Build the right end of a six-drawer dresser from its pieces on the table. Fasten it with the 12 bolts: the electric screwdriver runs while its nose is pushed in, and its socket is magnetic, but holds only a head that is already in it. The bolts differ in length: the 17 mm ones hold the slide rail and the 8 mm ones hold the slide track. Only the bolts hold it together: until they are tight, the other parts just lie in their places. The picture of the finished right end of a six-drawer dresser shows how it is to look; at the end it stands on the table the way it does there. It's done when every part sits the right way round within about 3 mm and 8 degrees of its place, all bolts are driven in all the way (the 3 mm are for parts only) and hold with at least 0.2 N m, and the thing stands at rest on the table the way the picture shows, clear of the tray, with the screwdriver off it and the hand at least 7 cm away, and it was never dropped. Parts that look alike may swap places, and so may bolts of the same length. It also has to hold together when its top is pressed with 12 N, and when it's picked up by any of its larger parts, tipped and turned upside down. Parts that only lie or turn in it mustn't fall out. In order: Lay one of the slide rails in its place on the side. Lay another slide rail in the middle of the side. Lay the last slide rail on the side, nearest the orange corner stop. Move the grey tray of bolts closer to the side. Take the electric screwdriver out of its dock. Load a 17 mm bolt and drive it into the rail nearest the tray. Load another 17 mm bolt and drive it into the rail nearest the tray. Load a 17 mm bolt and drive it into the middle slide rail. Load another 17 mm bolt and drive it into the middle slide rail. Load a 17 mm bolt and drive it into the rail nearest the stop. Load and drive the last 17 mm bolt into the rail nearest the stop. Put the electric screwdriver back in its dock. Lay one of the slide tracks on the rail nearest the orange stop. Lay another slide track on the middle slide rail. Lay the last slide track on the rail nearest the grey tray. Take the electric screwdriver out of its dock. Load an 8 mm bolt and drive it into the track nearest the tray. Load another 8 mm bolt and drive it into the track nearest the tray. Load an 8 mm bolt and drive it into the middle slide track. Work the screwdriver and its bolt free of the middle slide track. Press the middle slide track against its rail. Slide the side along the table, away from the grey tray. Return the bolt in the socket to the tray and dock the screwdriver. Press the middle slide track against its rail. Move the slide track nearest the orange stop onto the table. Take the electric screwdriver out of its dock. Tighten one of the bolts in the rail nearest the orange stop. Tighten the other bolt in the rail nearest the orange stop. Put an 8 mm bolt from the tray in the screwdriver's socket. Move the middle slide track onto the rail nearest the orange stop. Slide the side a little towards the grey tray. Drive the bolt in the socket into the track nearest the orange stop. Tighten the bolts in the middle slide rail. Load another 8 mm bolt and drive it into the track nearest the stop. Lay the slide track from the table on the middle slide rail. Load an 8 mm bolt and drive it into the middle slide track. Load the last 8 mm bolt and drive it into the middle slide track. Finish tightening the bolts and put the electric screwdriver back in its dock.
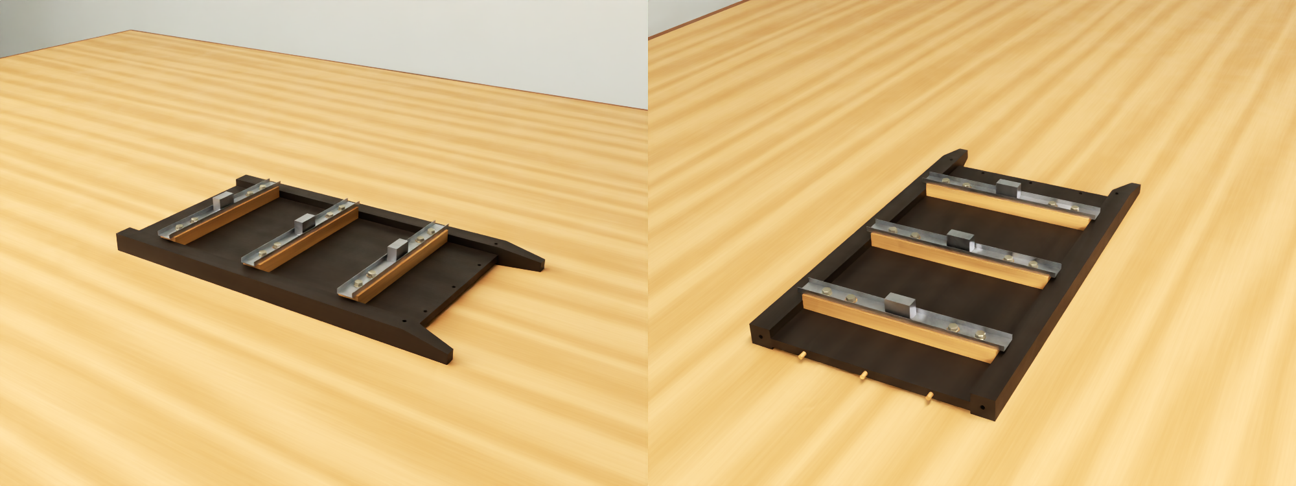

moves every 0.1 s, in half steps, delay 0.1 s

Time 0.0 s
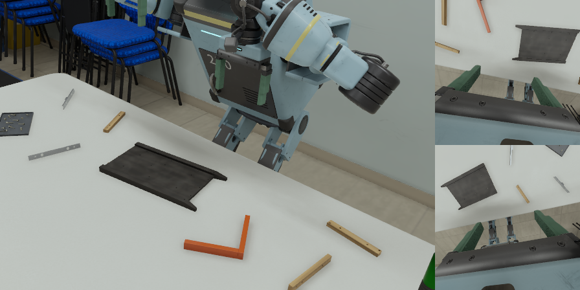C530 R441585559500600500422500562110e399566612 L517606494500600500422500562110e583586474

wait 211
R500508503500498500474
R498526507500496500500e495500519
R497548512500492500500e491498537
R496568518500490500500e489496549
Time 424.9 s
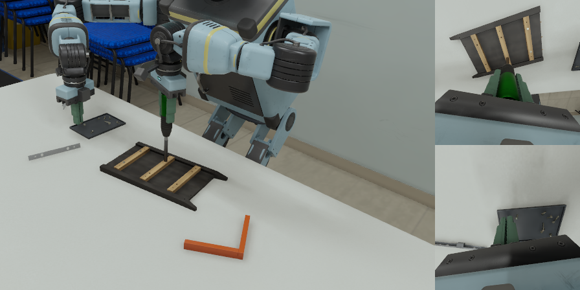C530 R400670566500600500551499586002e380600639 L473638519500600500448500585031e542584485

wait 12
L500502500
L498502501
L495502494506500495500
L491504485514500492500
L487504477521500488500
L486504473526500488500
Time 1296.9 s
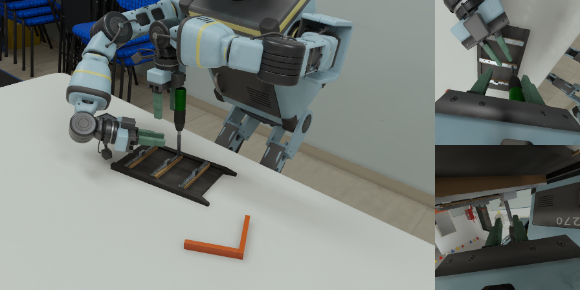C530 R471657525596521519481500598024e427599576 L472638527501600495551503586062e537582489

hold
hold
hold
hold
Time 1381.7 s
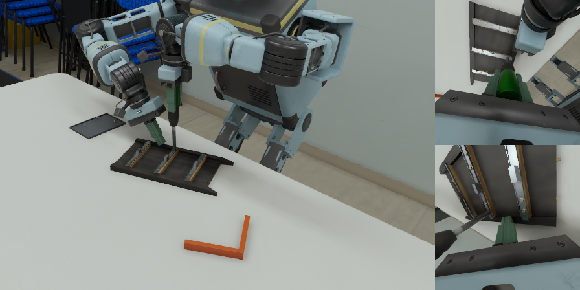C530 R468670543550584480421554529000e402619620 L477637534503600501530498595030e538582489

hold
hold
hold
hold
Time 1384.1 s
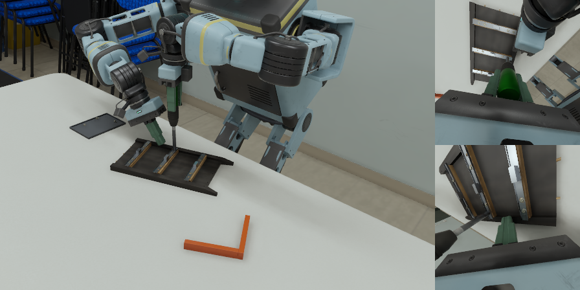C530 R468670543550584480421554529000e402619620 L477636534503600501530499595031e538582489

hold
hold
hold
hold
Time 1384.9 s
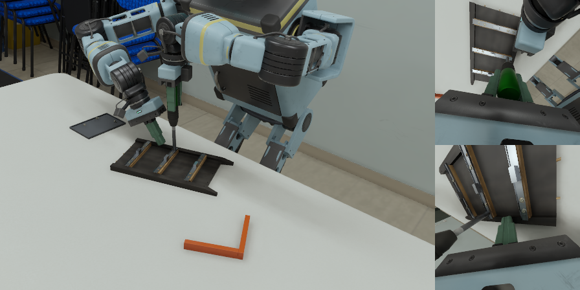C530 R468670543550584480421554529000e402619620 L477636534503600501530498595030e538582489

hold
hold
hold
hold
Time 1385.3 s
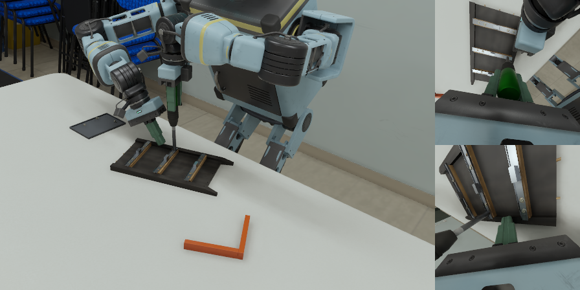C530 R468670543550584480421554529000e402619620 L477636534504600501530498595030e538582489

hold
hold
hold
hold
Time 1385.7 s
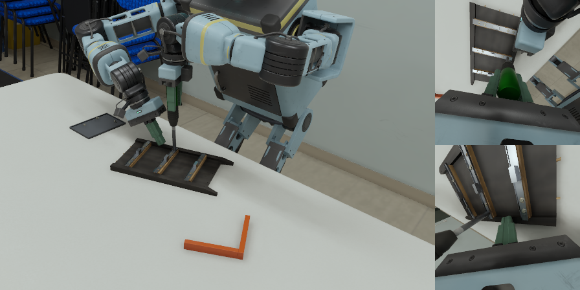C530 R468670543550584480421554529000e402619620 L477636534503600501530498595031e538582489

hold
hold
hold
hold
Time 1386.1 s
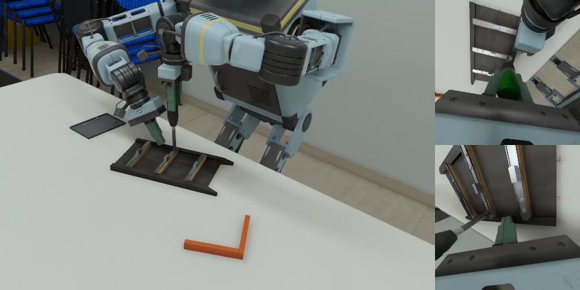C530 R468670543550584480421554529000e402619620 L477636534503600501530498595031e538582489

hold
hold
hold
hold
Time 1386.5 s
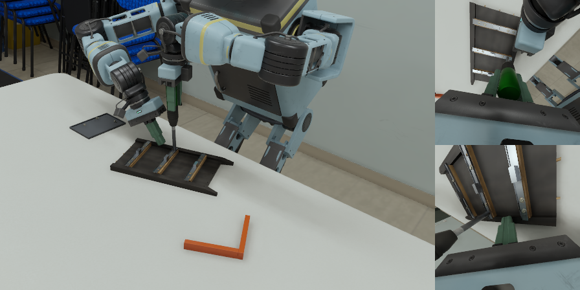C530 R468670543550584480421554529000e402619620 L477636534503600501530498595030e538582489

hold
hold
hold
hold
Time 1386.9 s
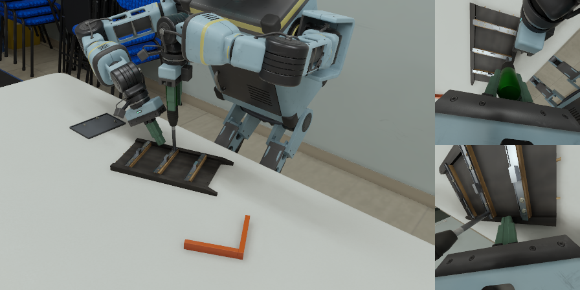C530 R468670543550584480421554529000e402619620 L477636534503600501530498595031e538582489

hold
hold
hold
hold
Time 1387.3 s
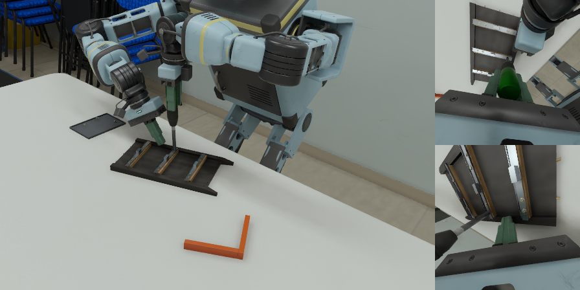C530 R468670543550584480421554529000e402619620 L477636534503600501530498595031e538582489

hold
hold
hold
hold
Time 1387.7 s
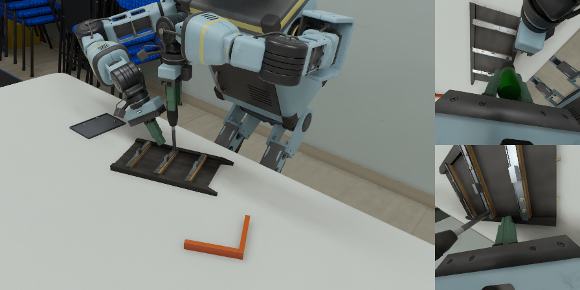C530 R468670543550584480421554529000e402619620 L477636534503600501530498595030e538582489

hold
hold
hold
hold
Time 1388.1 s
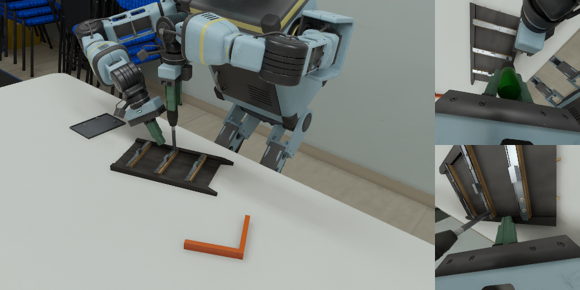C530 R468670543550584480421554529000e402619620 L477636534503600501530498595030e538582489

hold
hold
hold
hold
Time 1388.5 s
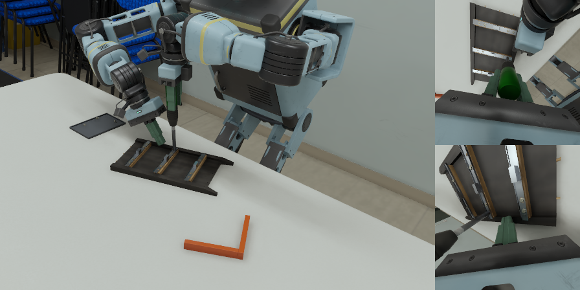C530 R468670543550584480421554529000e402619620 L477636534503600501530499595030e538582489

hold
hold
hold
hold
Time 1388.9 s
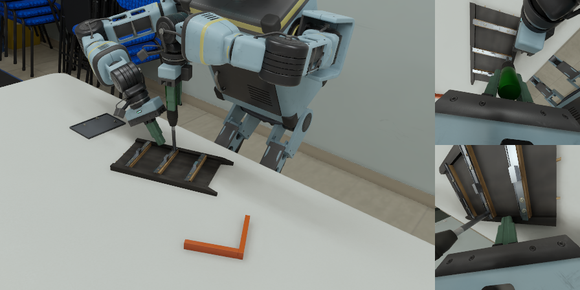C530 R468670543550584480421554529000e402619620 L477636534503600501530498595031e538582489

hold
hold
hold
hold
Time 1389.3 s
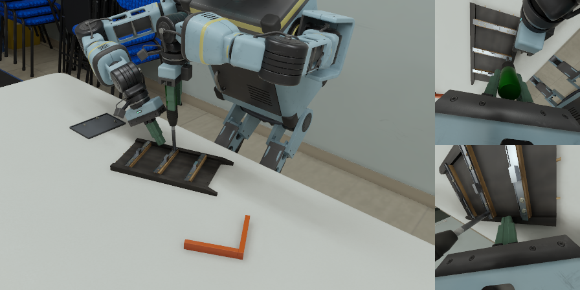C530 R468670543550584480421554529000e402619620 L477636534503600501530499595030e538582489

hold
hold
hold
hold
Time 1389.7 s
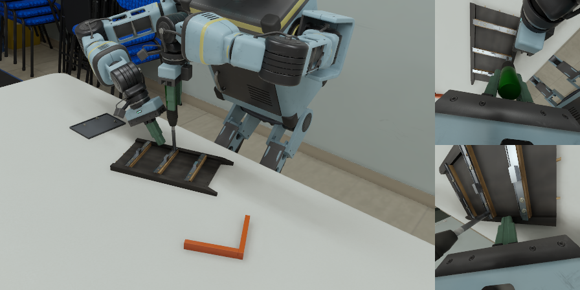C530 R468670543550584480421554529000e402619620 L477635534503600501530498595030e538582489

hold
hold
hold
hold
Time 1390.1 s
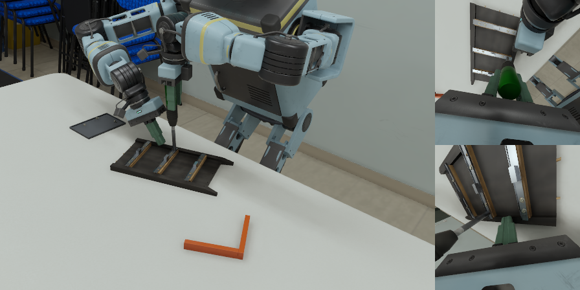C530 R468670543550584480421554529000e402619620 L477635534503600501530499595031e538582489

hold
hold
hold
hold
